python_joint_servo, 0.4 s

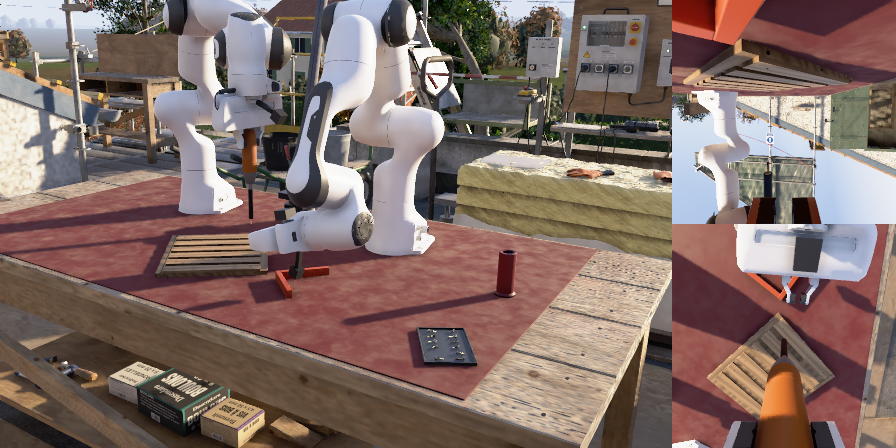R joints 56 18 -1 95 0 67 -32, 431 175 1086, 0 0 -100, 100 -5 0, 35. L joints -5 23 -6 138 70 85 17, 460 254 886, -12 -97 -23, 99 -12 0, 10. Camera 1625 1195 1341, -80 -52 -28, -55 84 1
right.servo_j([0.982, 0.316, -0.019, 1.660, 0.004, 1.163, -0.559])
right.gripper.move(0.035)
left.servo_j([-0.089, 0.410, -0.104, 2.401, 1.218, 1.492, 0.304])
left.gripper.move(0.010)

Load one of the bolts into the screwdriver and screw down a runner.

right.servo_j([1.000, 0.114, 0.000, 1.987, -0.003, 1.039, -0.487])
right.gripper.move(0.025)
left.servo_j([-0.093, 0.305, -0.189, 2.450, 1.157, 1.287, 0.379])
